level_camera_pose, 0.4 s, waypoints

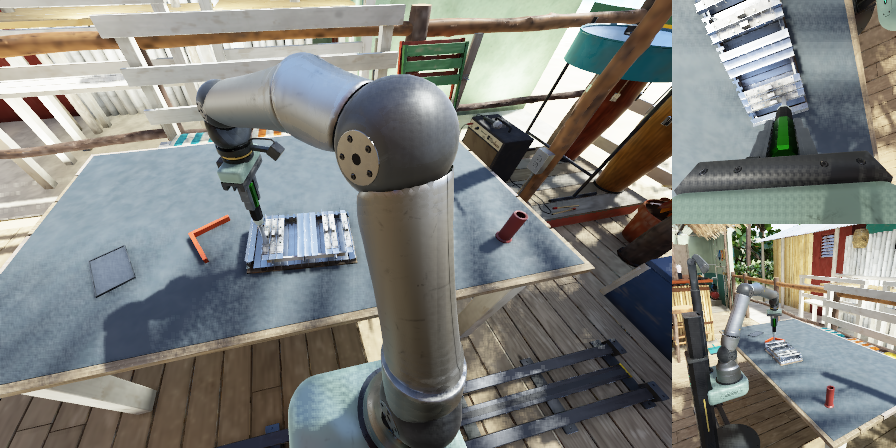R -200 406 445, 0 100 -1, -12 -1 -99, 27. Base. Camera 630, 0 74 67, 100 0 0
R450602361500600499488499401027 B500500500

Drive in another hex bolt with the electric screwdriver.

R450603361500600501488501401000
